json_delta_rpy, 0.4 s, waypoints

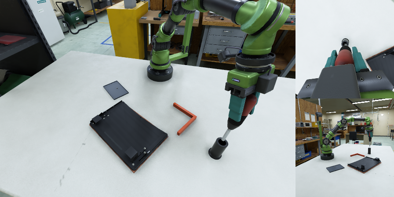R 572 -108 249, 25 0 -97, -1 -100 0, 41. Camera 678 -441 542, -65 33 -69, 47 88 -2

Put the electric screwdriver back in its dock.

{"arm": {"position": {"x": 2.9, "y": 4.1, "z": -4.4}, "rotation": {"roll": 0.2, "pitch": -0.1, "yaw": 0.1}, "grip": 0.33}}
